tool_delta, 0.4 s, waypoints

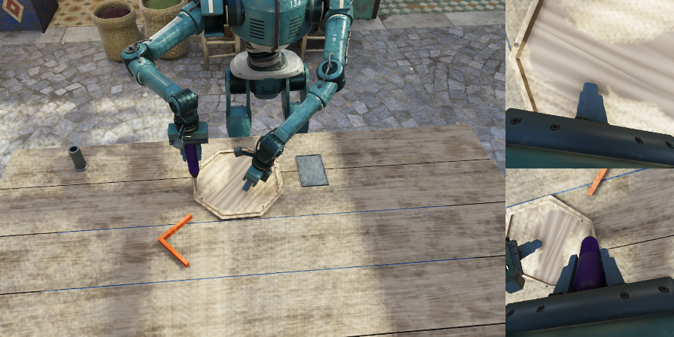R -184 872 830, -1 100 0, -100 -1 -9, 33. L -18 1039 845, -38 93 -1, 39 17 91, 0. Base. Camera 1064, 0 75 67, 100 0 0

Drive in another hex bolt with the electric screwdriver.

R501500504501500500467 L498500503500499500500
